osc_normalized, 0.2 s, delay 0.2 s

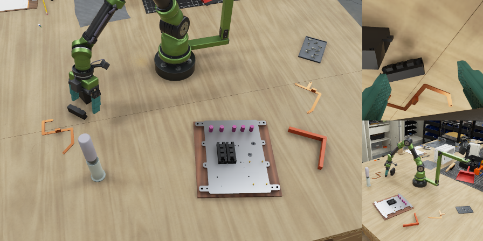R 176 -372 71, 15 -16 -98, 76 65 0, 94. Camera 1047 -240 1033, -59 15 -79, 24 97 0

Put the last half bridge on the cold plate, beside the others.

[-0.028, -0.041, -0.035, -0.005, 0.002, 0.020, -0.99]
